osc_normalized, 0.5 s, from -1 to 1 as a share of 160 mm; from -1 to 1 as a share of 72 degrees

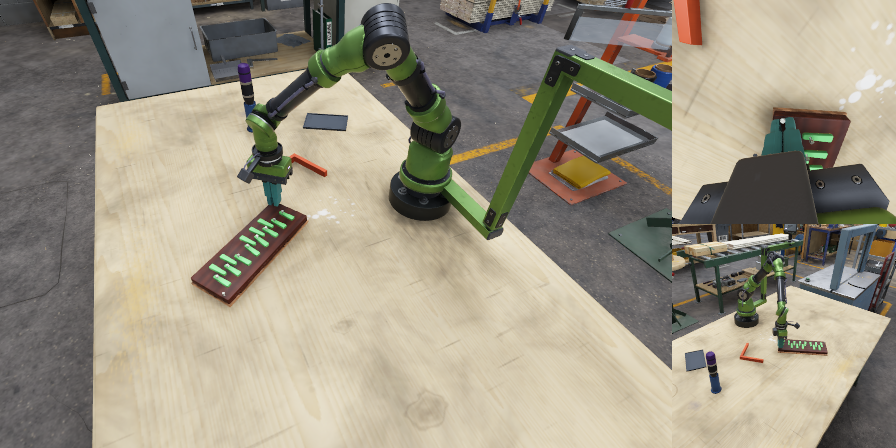R 374 -111 805, 1 2 -100, -77 64 0, 6. Camera 520 583 1430, -29 -63 -72, -91 41 1

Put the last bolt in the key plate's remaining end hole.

[0.018, 0.017, -0.015, -0.115, 0.090, 0.000, 1.00]
